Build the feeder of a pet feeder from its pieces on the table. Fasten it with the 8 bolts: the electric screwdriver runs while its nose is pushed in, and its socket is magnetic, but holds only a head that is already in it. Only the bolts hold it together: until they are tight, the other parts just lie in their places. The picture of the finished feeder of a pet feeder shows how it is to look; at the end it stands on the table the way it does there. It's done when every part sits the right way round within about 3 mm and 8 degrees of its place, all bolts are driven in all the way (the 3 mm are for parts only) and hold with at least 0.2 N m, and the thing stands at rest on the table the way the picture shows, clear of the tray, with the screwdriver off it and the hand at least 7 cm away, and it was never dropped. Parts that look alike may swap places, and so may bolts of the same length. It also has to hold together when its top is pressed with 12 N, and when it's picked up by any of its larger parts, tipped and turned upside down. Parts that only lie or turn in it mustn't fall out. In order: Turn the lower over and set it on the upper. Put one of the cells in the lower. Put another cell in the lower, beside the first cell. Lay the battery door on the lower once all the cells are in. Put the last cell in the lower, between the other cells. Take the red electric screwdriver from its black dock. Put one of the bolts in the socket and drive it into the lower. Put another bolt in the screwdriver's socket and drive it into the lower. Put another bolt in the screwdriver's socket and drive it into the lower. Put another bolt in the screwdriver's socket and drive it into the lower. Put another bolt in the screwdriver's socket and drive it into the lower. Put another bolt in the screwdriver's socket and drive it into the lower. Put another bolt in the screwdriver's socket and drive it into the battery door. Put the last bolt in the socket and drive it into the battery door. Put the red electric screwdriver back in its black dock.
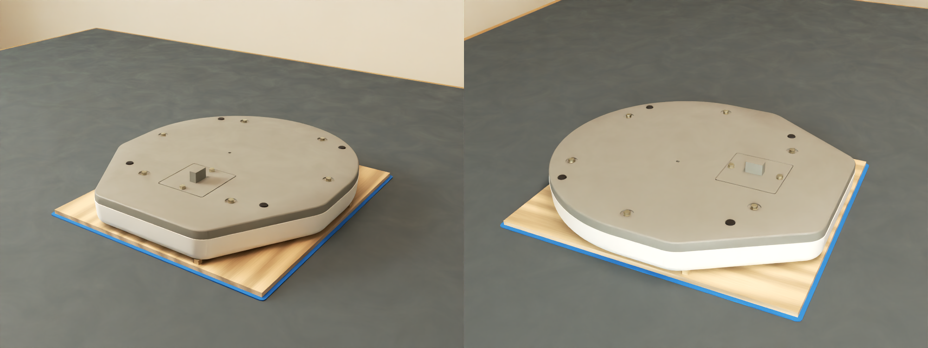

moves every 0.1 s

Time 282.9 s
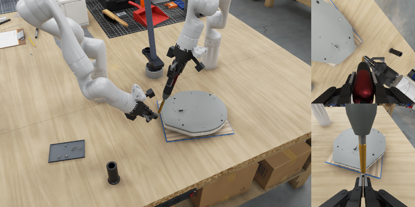C542 R498714471562572531543502410002e408593468 L514675479469594484454471416034e571577560

L498504500
L499501500
L498500500
hold
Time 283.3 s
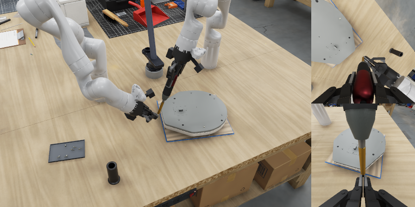C542 R498714471562572531543502410002e408593468 L514676479470594484453471416034e570577560

L499500499
L500500498500501501500
L501500498
L501500499
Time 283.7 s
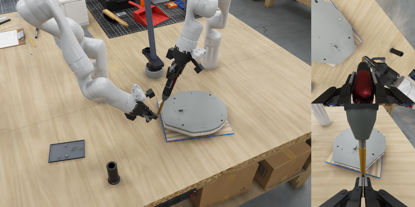C542 R498714471562572530542502409002e408593469 L514676478469594485453472417034e570578559

L501501501
hold
L500500502
hold
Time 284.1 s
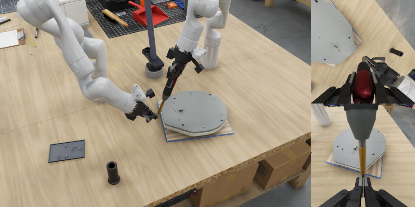C542 R498715471562572531543502410002e408593468 L514676479469594485453471417034e571577559

L498500501
L498499500
L498499499
L499500499501497502500
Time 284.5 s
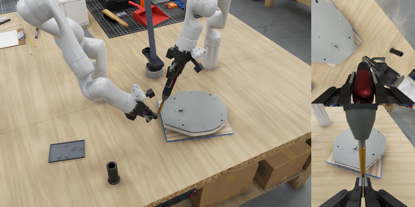C542 R498714471562572531543502410002e408593468 L514676479470594485453471416034e570577559

L500500499503492503500
L500501500504488503500
L500500501504486503500
L499499501502489502500
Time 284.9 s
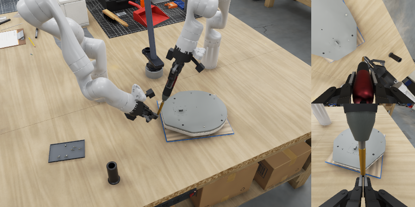C542 R498714471562572531543502410002e408593469 L514676479469594484470474408034e569577560

L500499500501495501500
hold
R500500500
L500499500
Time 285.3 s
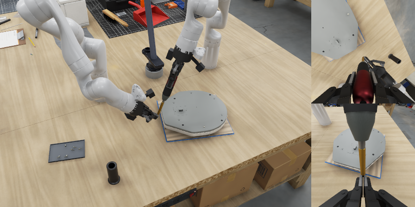C542 R498714471562572531543502410002e408593468 L514676479469594484472475407034e569577560

hold
hold
hold
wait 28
R500500500500500500514
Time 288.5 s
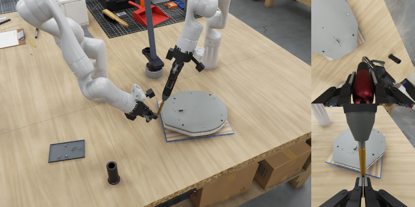C542 R498714471562572531543502410002e408593468 L514676479469594484472475407034e569577560

R500500500500500500504
hold
hold
hold
